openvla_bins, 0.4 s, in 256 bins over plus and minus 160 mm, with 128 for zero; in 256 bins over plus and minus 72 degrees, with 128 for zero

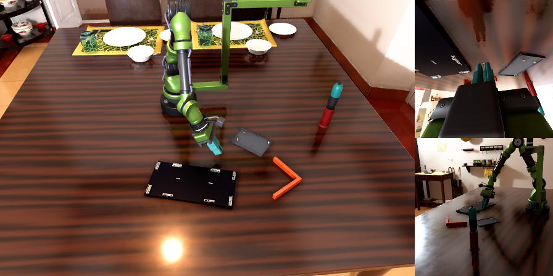R 39 45 1109, 48 69 54, 18 -68 71, 6. Camera 865, 0 -71 -70

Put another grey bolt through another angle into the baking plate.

54 140 117 133 109 146 14
